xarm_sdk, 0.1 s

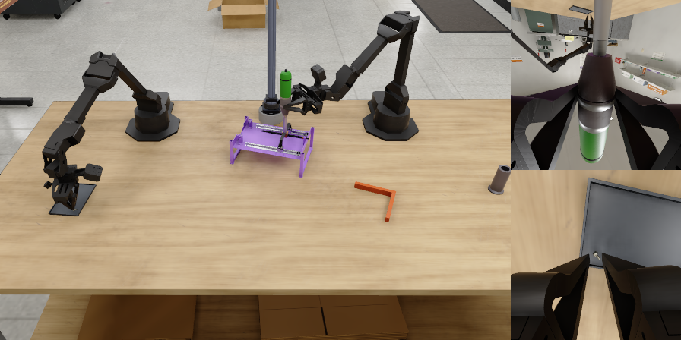R 541 -623 27, 0 0 -100, -99 -14 0, 15. L 279 32 234, 45 -89 8, 89 45 -1, 36. Camera 1519 -42 956, -78 -1 -63, -1 100 -1
right.set_servo_cartesian([540.5, -623.4, 27.5, -180.0, 0.1, -81.8])
right.set_gripper_position(192)
left.set_servo_cartesian([278.8, 32.3, 233.9, -4.5, 85.5, -67.6])
left.set_gripper_position(466)

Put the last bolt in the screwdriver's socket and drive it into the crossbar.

right.set_servo_cartesian([540.6, -623.4, 27.5, -180.1, 0.1, -81.8])
left.set_servo_cartesian([278.8, 32.2, 233.9, -4.1, 85.6, -67.1])
left.set_gripper_position(335)
